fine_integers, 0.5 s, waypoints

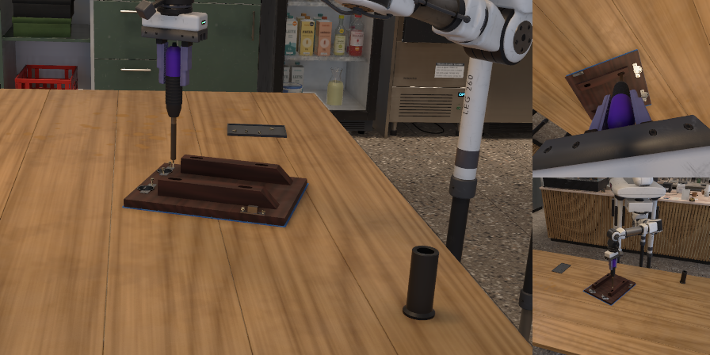R 763 -284 247, -1 0 -100, 64 -77 0, 31. Base. Camera 1482 1165 591, -51 -80 -31, -85 53 5
76279,-28445,24694,-29492,-10747,73,3138,0,0,0

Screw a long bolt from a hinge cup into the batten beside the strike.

76166,-28350,23394,-29759,-10086,124,34,1,-1,0
